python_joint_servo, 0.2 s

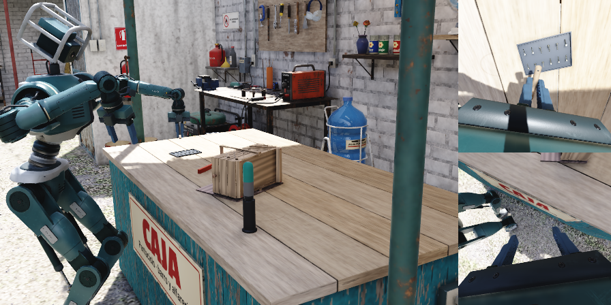R joints 74 79 -53 113 -73 94 -34, 391 -325 275, 11 32 -94, 94 -34 -1, 70. L joints 97 82 -108 89 -89 79 109, 409 520 111, 0 0 -100, 98 22 0, 11. Torso joints 357. Base. Camera 883 -1831 599, -9 97 -24, 100 9 -3
right.servo_j([1.291, 1.383, -0.927, 1.974, -1.267, 1.643, -0.586])
right.gripper.move(0.070)
left.servo_j([1.696, 1.426, -1.879, 1.545, -1.550, 1.387, 1.904])
left.gripper.move(0.011)
torso.move(0.357)
base.move(0.000, 0.000, 0.000)

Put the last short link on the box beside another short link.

right.servo_j([1.284, 1.388, -0.929, 1.978, -1.269, 1.634, -0.589])
left.servo_j([1.697, 1.324, -1.860, 1.569, -1.542, 1.406, 2.015])
left.gripper.move(0.000)
torso.move(0.359)
